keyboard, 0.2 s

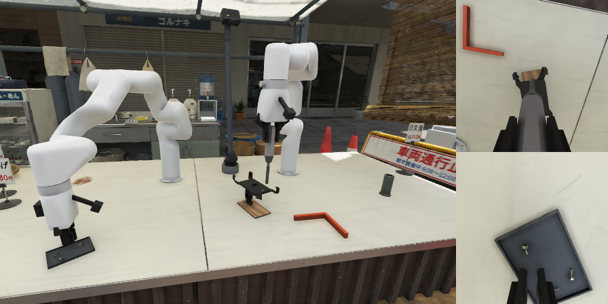R -470 443 576, 3 100 1, 25 0 -97, 10. L 149 165 755, -1 100 0, -94 -1 -35, 30. Camera 491, 0 29 96, 100 -2 0

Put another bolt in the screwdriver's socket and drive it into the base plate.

R> d5 w4 q6 L> x30
